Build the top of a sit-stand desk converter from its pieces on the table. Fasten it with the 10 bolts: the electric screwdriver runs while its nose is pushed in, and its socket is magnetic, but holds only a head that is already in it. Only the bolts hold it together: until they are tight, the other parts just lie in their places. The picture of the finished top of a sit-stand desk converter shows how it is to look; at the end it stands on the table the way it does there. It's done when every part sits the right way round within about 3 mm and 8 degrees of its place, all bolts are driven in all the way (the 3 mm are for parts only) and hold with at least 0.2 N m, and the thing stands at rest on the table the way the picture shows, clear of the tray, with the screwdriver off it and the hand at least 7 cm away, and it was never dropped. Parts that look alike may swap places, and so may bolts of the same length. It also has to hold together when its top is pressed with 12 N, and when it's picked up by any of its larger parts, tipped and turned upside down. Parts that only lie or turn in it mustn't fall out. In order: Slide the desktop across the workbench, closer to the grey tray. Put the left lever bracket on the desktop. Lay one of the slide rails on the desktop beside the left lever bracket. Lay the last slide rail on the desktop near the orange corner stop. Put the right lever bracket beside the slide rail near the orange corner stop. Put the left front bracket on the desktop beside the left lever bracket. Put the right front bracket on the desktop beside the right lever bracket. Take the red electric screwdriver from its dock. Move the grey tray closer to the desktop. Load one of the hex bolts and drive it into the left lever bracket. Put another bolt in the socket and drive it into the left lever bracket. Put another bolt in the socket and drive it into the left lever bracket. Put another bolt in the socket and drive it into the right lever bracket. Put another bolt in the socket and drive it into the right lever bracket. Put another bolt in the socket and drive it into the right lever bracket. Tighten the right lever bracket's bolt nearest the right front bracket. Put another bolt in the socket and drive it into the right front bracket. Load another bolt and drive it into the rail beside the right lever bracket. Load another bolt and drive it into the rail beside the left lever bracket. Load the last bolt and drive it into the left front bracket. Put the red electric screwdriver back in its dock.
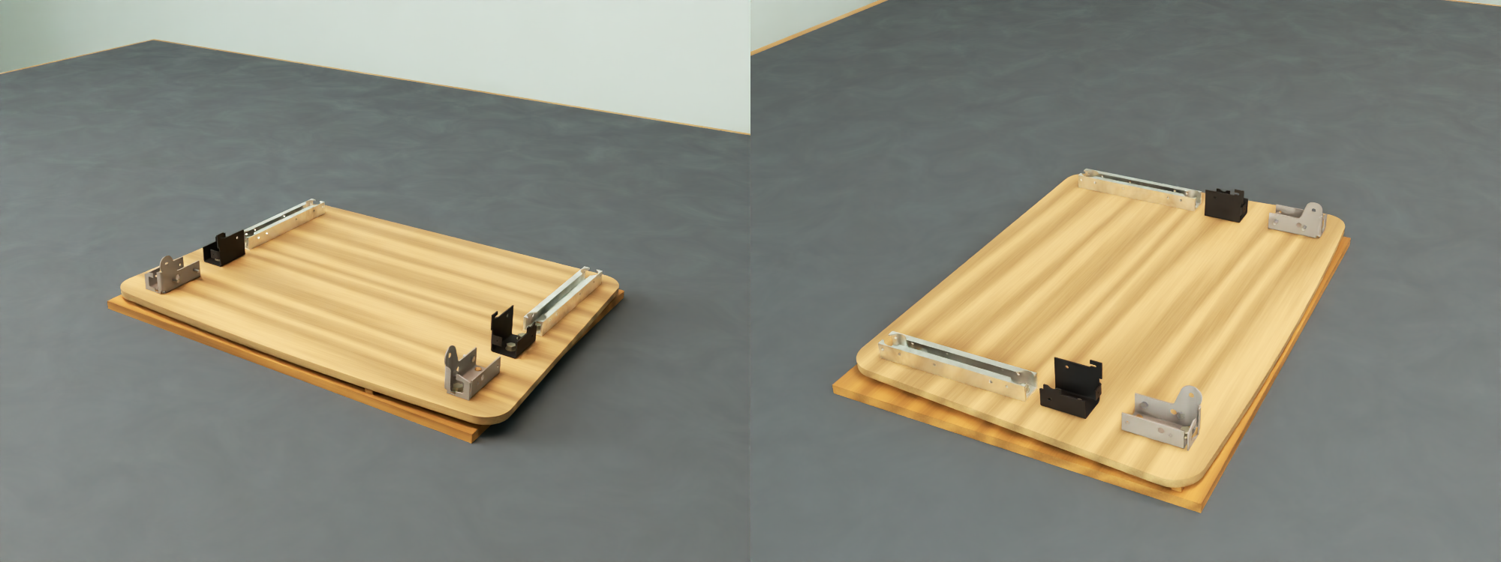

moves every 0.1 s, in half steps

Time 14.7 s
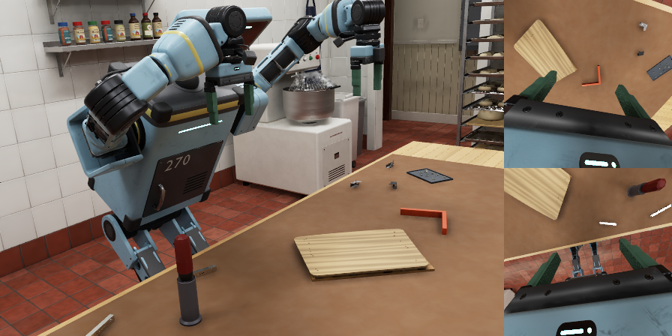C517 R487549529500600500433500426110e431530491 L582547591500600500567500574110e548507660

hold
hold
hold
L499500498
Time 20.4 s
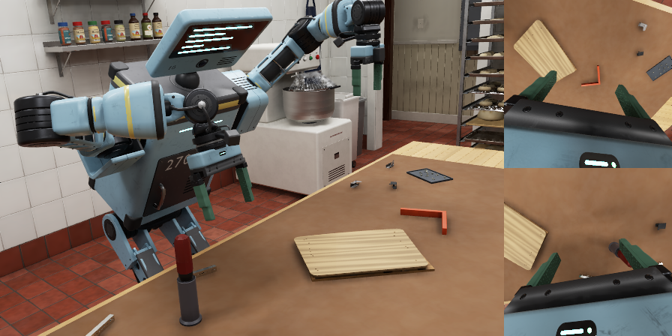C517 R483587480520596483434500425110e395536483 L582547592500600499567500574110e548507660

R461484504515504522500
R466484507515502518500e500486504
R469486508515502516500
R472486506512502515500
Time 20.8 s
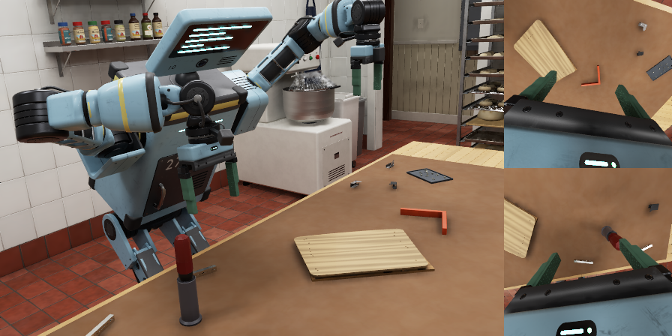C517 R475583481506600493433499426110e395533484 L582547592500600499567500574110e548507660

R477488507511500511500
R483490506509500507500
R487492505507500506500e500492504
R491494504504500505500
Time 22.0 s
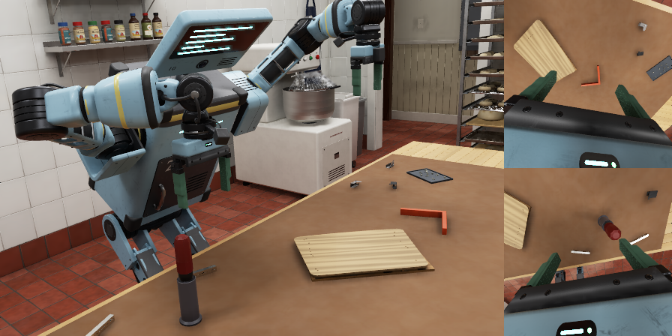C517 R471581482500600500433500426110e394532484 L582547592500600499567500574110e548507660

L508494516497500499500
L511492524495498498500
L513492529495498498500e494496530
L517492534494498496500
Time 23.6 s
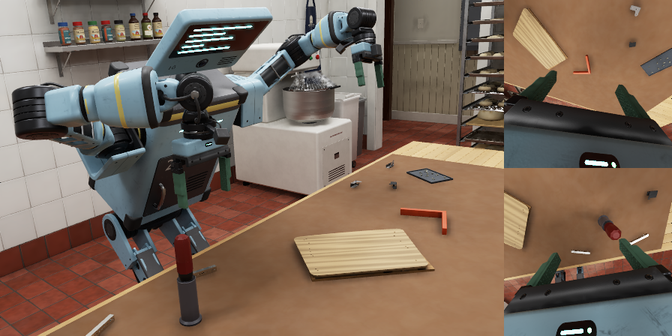C517 R472581482500600500433500426110e394532484 L595549632508595469569518570110e542524704

L500542522478514498500
L499544509477516496500e502578540
L495546493475518497500e503578529
L496542478471518498500e509582518
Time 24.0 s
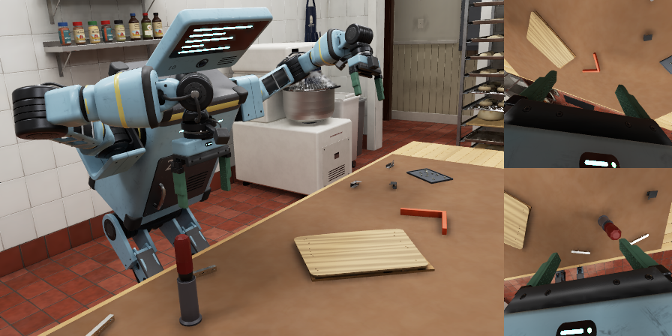C517 R472581482500600500433500426110e394532484 L595559635505586449578528556110e542542713

L507538469467510502500e514582508
L522532462464502505500
L527530449462502508500e521578483
L527530436463502510500
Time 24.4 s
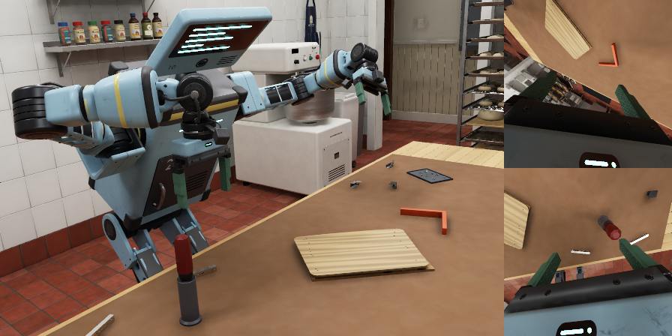C517 R472581483500600500433500426110e394531484 L598567626499569428579545542110e546561712

L535540429468498512500e529566463
L546556418472494515500e536574448
L546560407476492516500e536566437
L538560398480494514500e533554429
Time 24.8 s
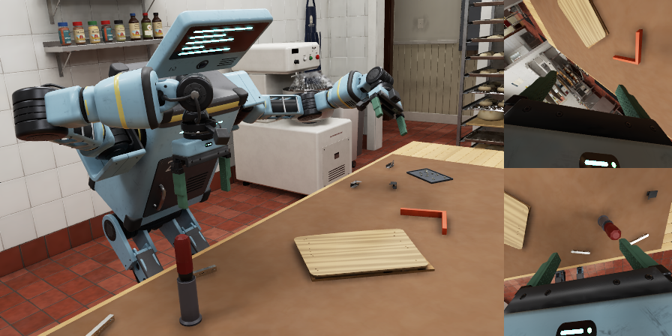C517 R471581482500600500433500426110e394532484 L606576611495553415574559533110e554576701

L518574386489498515500e532550421
L499584376499500513500
L484584369504502509500e525542409
L470576366507506506500
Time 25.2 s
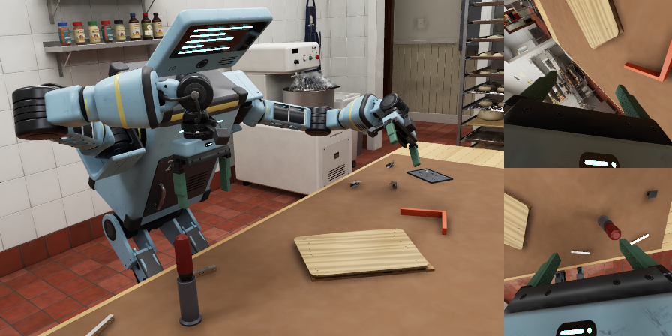C517 R472581482500600500433500426110e394532484 L607595580489547413567569529110e561586681

L459568366507508502500e516522404
L450560369508510499500
L442552372509510496500e508506403
L437544376510510494500
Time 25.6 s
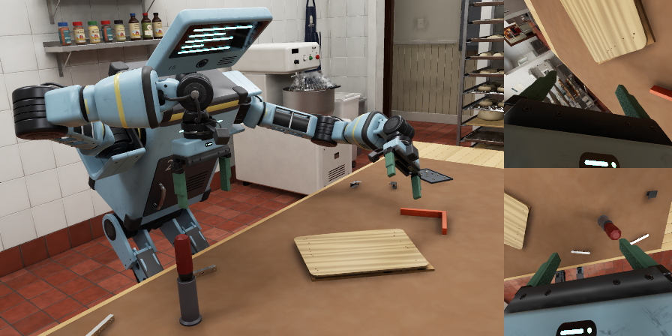C517 R472581482500600500433500426110e394532484 L596608550482552417569567527110e563590659

L437534385509512490500e499494408
L432530391509512486500
L431524400509512484500e491484416
L432518408508512482500
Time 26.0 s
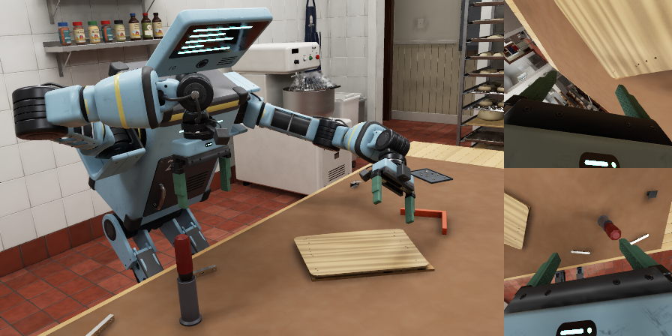C517 R472581482500600500433500426110e394532484 L581615525479560423578558524110e562588638

L445516425510514477500e486478426
L455518438514516471500
L464514450513516467500
L468510455513516467500
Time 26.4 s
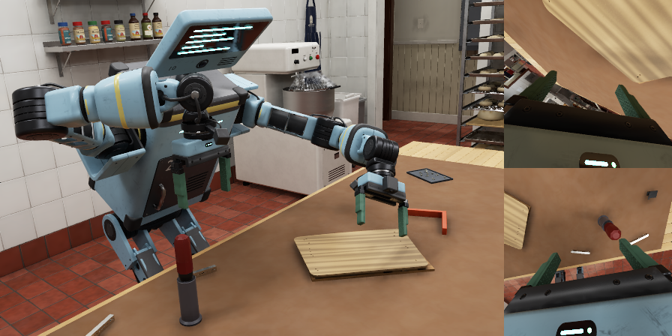C517 R472581482500600500433500426110e394532484 L571618512483569430589541519110e559583623

L474506461512514470500e480470448
L478502466511514472500
L484500470510512475500
L486498475508508477500
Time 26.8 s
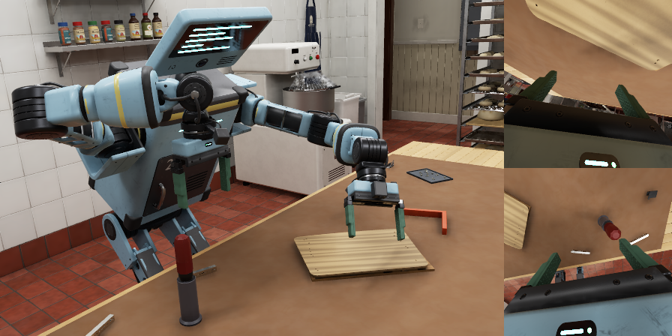C517 R471581482500600500433500426110e394532484 L565619503494578438598516511110e554577612

L488494479507508480500
L492496484504506483500
L495498487504504488500
L496496491503504490500
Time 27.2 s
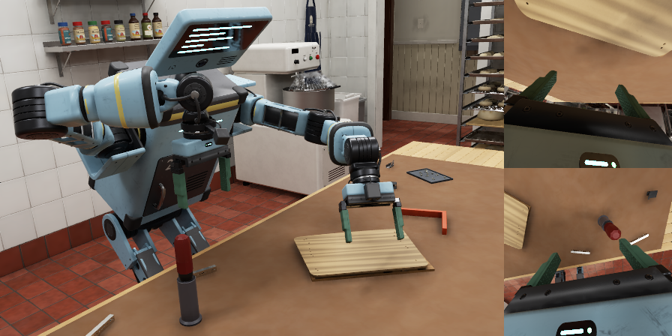C517 R471581482500600500433500426110e394532484 L564618499501581442600503506110e551574606

L495498493
L499500498
L500500500
hold
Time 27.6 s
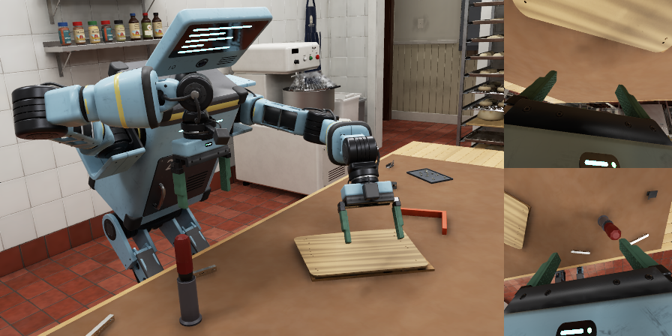C517 R472581482500600500433500426110e394532484 L563618498503582442600501505110e550574606

hold
hold
L500504500
L500512500
L500522500501500497500
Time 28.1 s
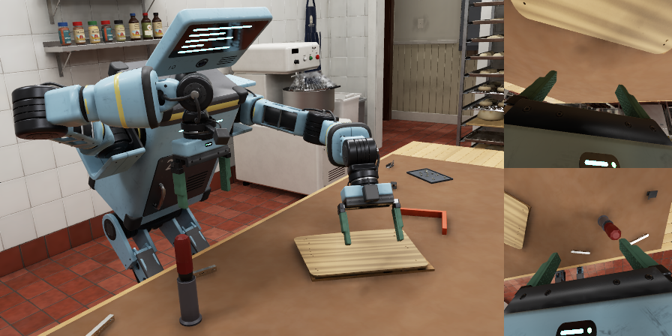C517 R472581482500600500433500426110e394532484 L563619498503582442600500505110e550575606

L500534500e497510497
L499542498
L500540500
L500534500
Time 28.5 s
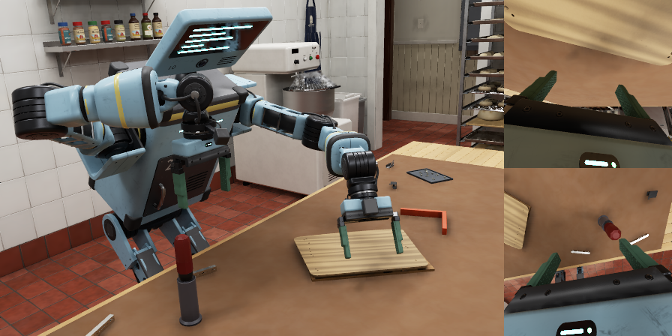C517 R472581482500600500433500426110e394532484 L563628498503582443600499505110e549578605

L501524502
L500512500
hold
L500502500
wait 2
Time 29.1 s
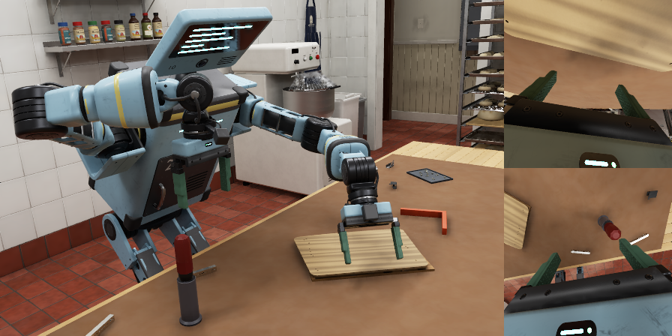C517 R472581482500600500433500426110e394532484 L563631498504582443600499505110e548580605

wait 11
L500502500
L500508500
L498516501
L497526499
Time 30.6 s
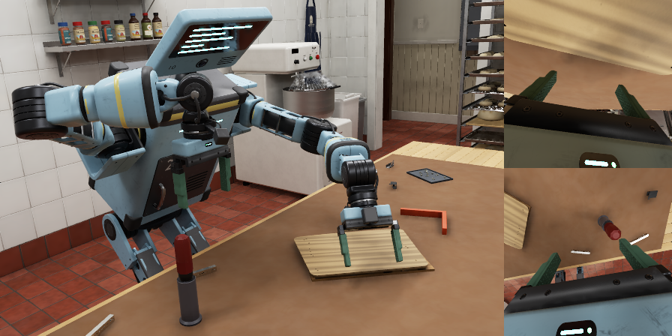C517 R472581482500600500433500426110e394532484 L563633498503582443600499505110e548581605

L497534499
L496536500
L496532501
L498524505
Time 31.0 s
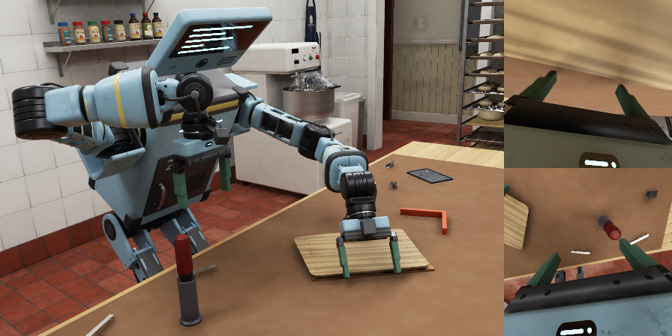C517 R472581482500600500433500426110e394532484 L562640498503582443600499505110e546585604

L500516511
L500506517e518500519
L497500527
L495498536
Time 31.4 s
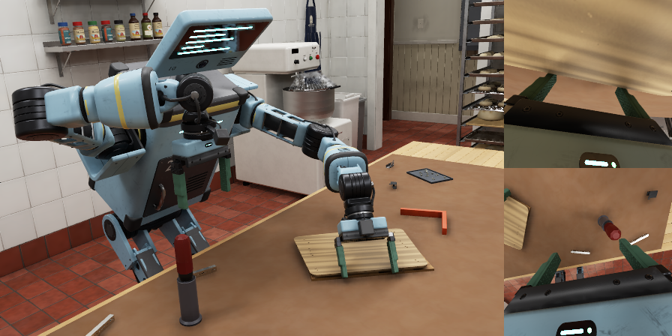C517 R471581482500600500433500426110e394532484 L562642501504581442600499505110e550585608

L492502546
L489506554
L488508558
L489510560
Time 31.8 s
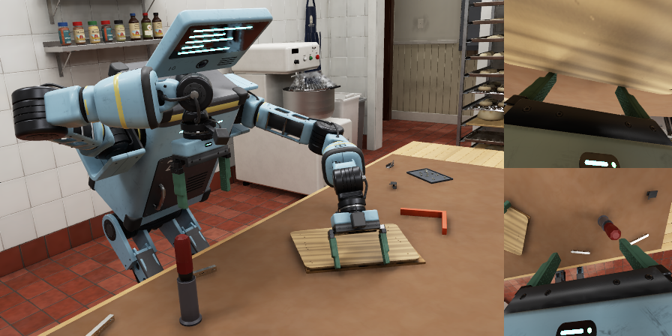C517 R471581482500600500433500426110e394532484 L559641511504581441600499505110e556586619

L488510558503500503500e524498551
L487510556
L488510558
L488510558
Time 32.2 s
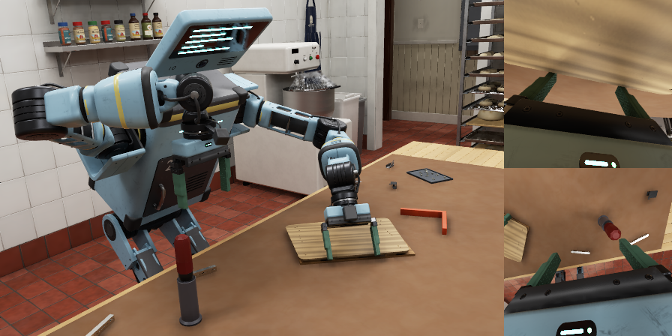C517 R471581482500600500433500426110e394532484 L557641524504581441600499505110e561585630

L488510558
L488508558
L487508556
L489508554
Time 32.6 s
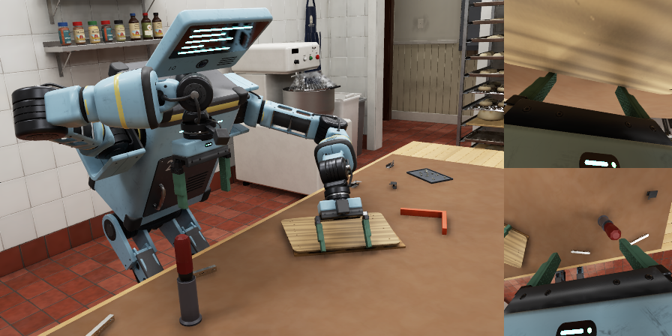C517 R471581482500600500433500426110e394532484 L554641535503581441600499504110e564586641

L489508549
L488510547e506494538
L491510542
L493508533
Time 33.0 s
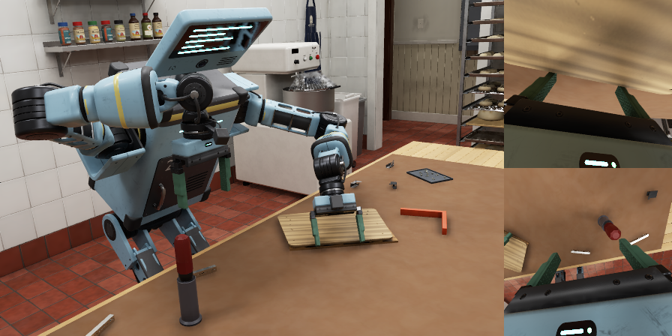C517 R471581482500600500433500426110e394532484 L552641544503581441600499504110e565585650

L495504521
L497498510
L499486503
L501470497
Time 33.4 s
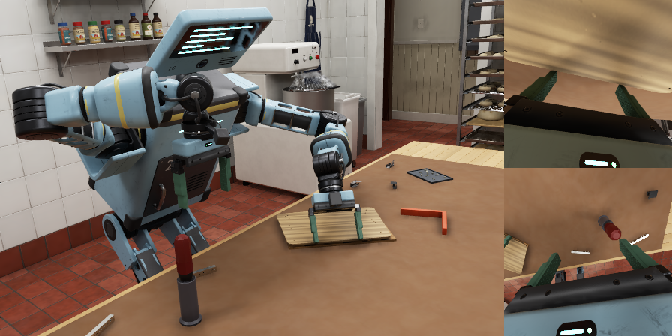C517 R472581482500600500433500426110e394532484 L551638545503582442600500505110e565584651

L502458493
L502456493
L500462496
L501472497
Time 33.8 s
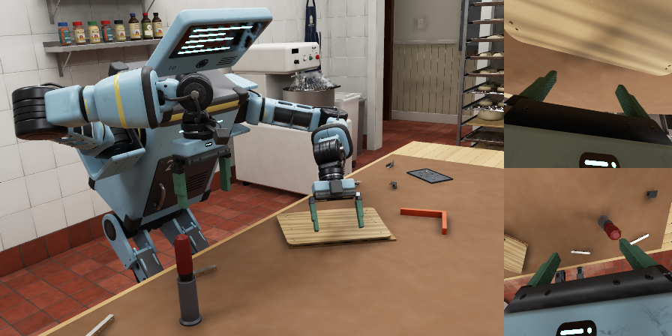C517 R472581482500600500433500426110e394532484 L552630544503582443600500505110e566580651

L500484500
hold
L500498500
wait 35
R499500498
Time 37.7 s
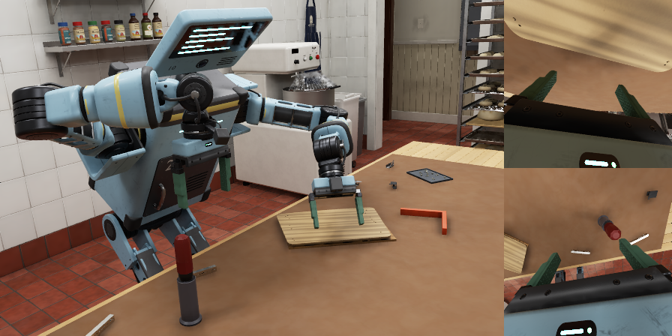C517 R472581482500600500433500426110e394532484 L552628544503582443600500505110e566579651

R498504490
R496508478
R496516461
R494522445
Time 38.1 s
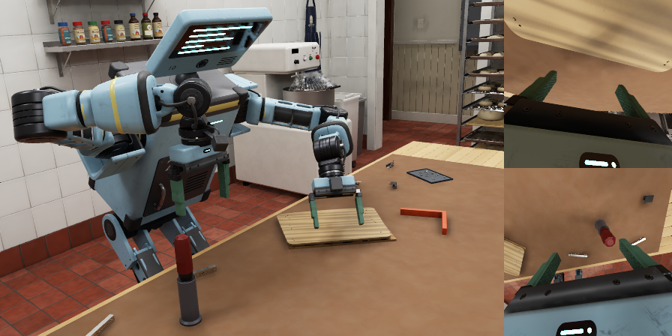C517 R471583476500600500433500426110e394533484 L552628544503582443600500505110e566579651

R492528430
R493534419
R491534416e509516495
R489532416500500500500
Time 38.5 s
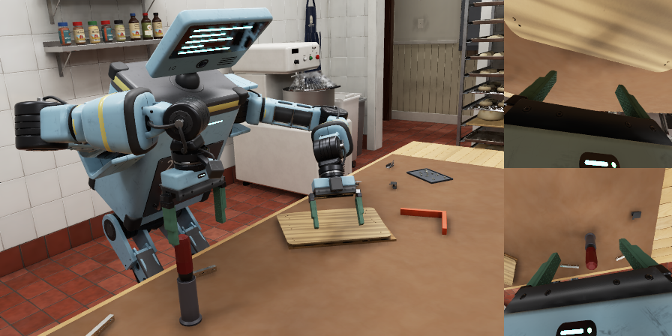C517 R469590458500600500433500426110e395538482 L552628544503582443600500505110e566580651

R486532420
R484534425
R473540435
R462546446e490518495
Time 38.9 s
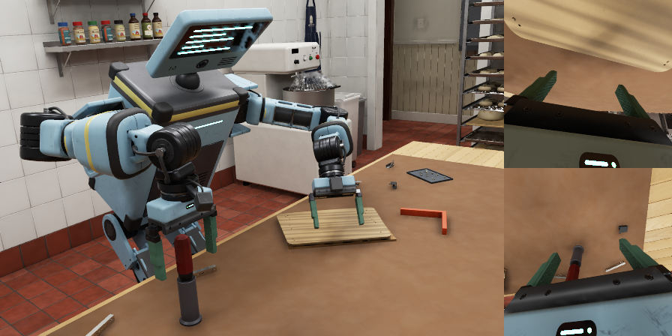C517 R464599442500600501433500426110e397543481 L552628544503582443600500505110e566580651

R453554456
R448558464
R440560467500500500500
R438556468
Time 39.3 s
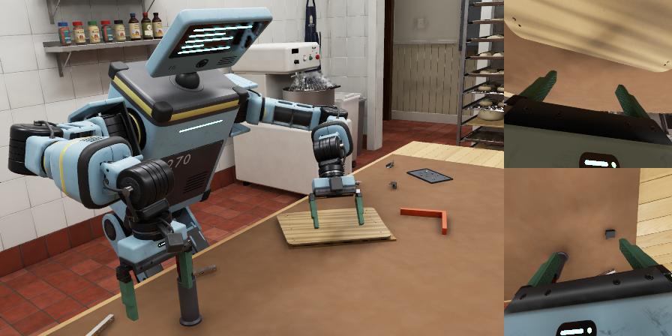C517 R452612434500600501433501426110e391548480 L552628544503582443600500505110e566579651

R439556470
R442556471
R449550474e481516501
R457542478
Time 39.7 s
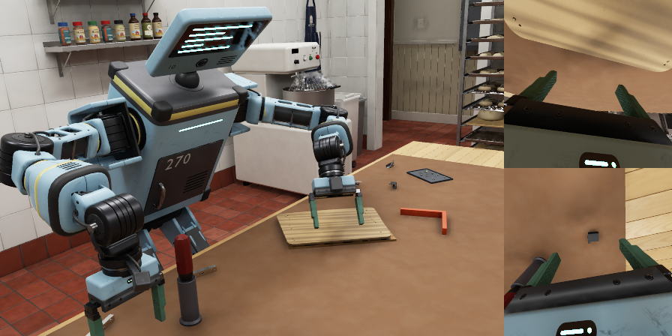C517 R440622429500600501433500426110e385554481 L552628544503582443600500505110e566579651

R471528486
R479518491
hold
hold
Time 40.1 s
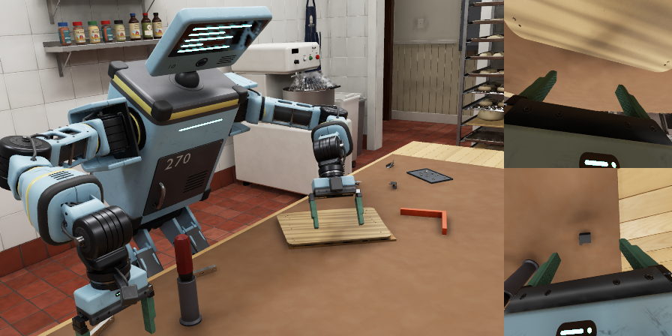C517 R436626426500600500433500426110e383555481 L552628544503582443600500505110e566579651

hold
hold
R500500500
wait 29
R500500500500500500481
R503506501500504500500
R504516500500508500460
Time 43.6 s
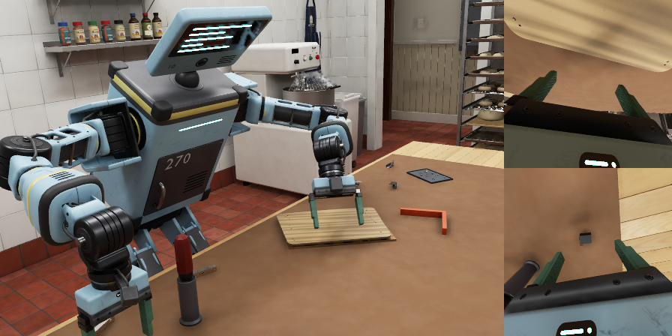C517 R436627427500600500431500427087e383555481 L552628544503582443600500505110e566579651

R504526500500512500467
R504534500500516500463
R506536500500514500500
R506536500500512500500
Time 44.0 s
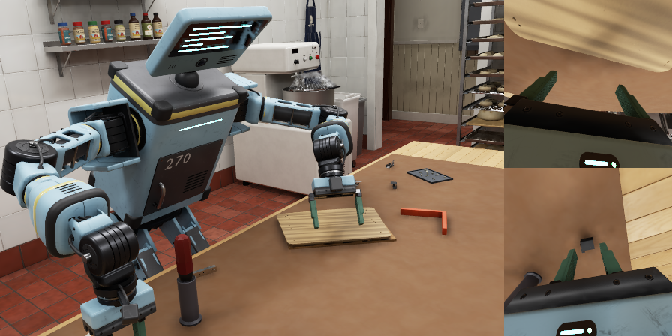C517 R437635427500600501424500435043e386558480 L552628544503582443600500505110e566579651

R504526500
R501518502
hold
hold
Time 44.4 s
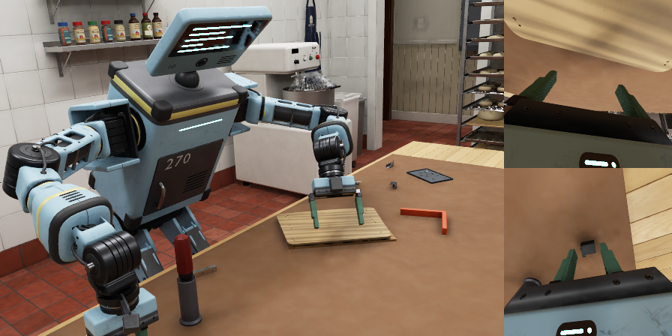C517 R438638427500600501423500436043e387560480 L552628544503582443600500505110e566579651

hold
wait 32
R500502500500502500500
R500506500
R500512500500502500500
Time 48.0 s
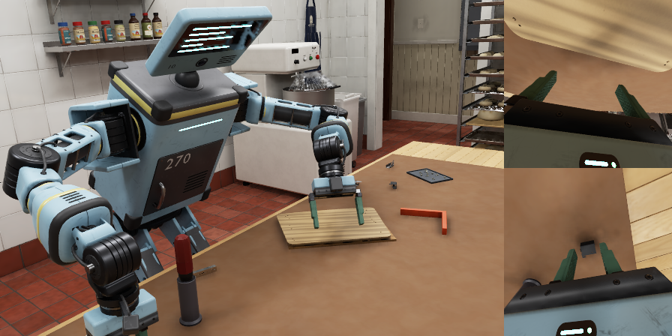C517 R438639427500600501423500437043e387560480 L552628544503582443600500505110e566579651

R502516499
R502518499498502501500e508500499
R500520500
R498516501
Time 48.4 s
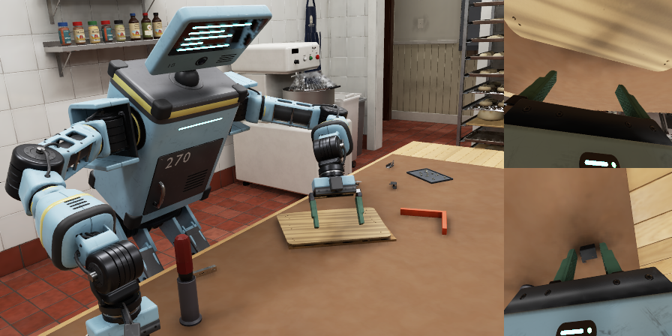C517 R438643427499600500422499438043e388561480 L552628544503582443600500505110e566578651

R498512501
hold
hold
R500500500500500500460
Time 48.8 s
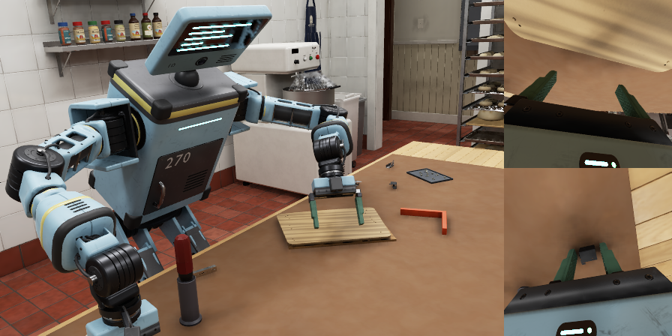C517 R438644427500600500422500438043e388561480 L552628544503582443600500505110e566579651

R500500500500500500460
R500500500500500500463
hold
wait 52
R500498500 L499500498499500498500
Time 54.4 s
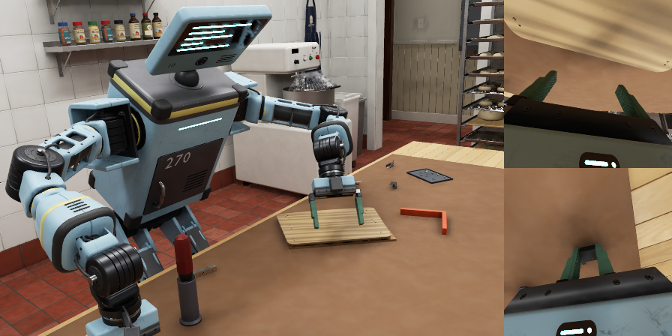C517 R438644427500600500422500438028e388561480 L552628544503582443600500505110e566579651

R500492500 L495496498499502496500
R500484500 L487490499499506492494
R502470499 L479482495499510487500
R505458502502500499500 L469474493497516482486
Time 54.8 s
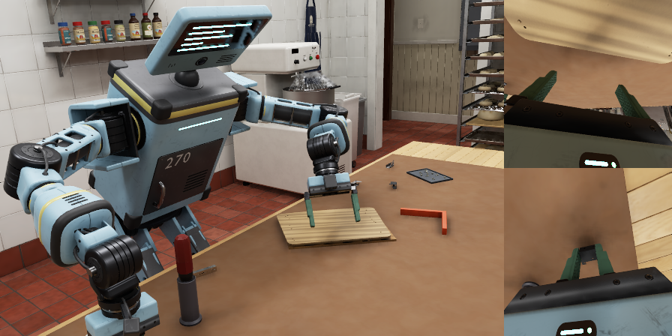C517 R438640427500600500422500438028e387560480 L549626543505581442600494501110e566578649

R517450511504502500500 L460466490497520475500
R532450522507502502500 L454460488497522469478
R549454537511502500500 L451456489498522467500
R560456545513504501500e531478497 L449456490500522466485
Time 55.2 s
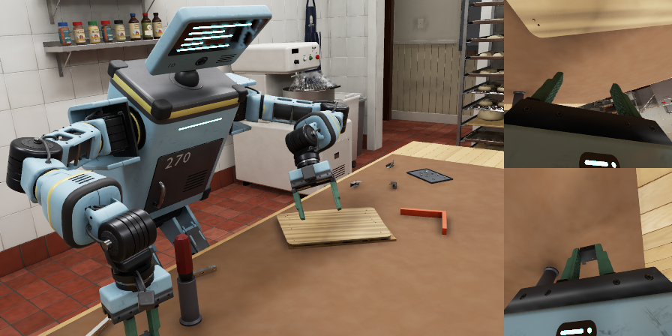C517 R446628433500600506421504439028e389556480 L538616541514577438594469483082e566574644

R567456551513504501500 L446454489500524466500e497466452
R568456553515504501500 L448456488502524467491
R572454554515504501500 L447452486502524465500
R570462553516504502500 L446460489502522465492
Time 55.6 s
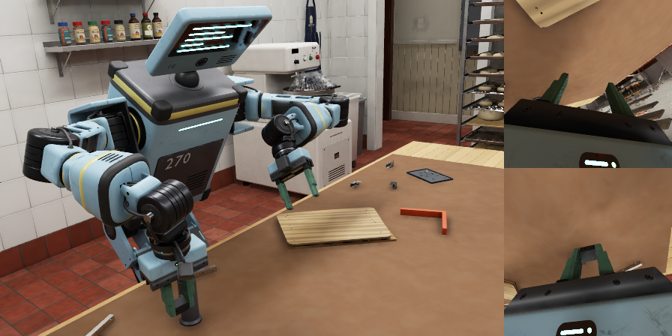C517 R462619445499599517419509443028e398552479 L526606538523573435577446467064e565567633

R573458549515504501500 L448456488503520464500
R573458549515504501500 L448456488505520464492
R570458553516504502500 L448456488505520464500
R567460558516504502500e555484509 L447456490505520464491
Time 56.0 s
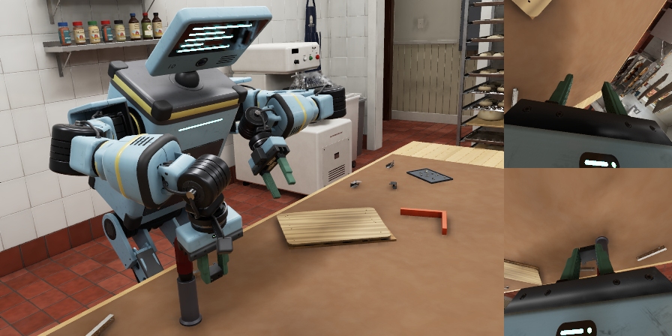C517 R477609456498596529417514447028e411550480 L514597536532567433553429454048e560557619

R562464566515502501500 L446456489506520466500
R552468574515502501500 L447456486508520465492
R538478582516504502500 L448458488510518464500
R534474588516504502500e510488505 L448454488508516465494
